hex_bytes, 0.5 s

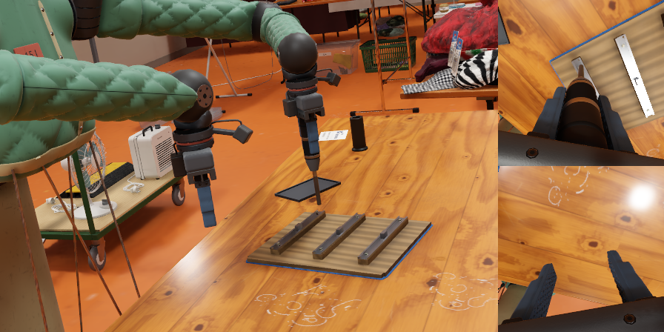R -139 434 1207, 0 100 -1, 13 -1 -99, 60. L 69 451 1593, 1 100 0, 29 0 -96, 35. Camera 635, -4 29 96, 99 15 0

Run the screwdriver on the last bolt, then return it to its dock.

80080080080080080074B800800800800800800C56
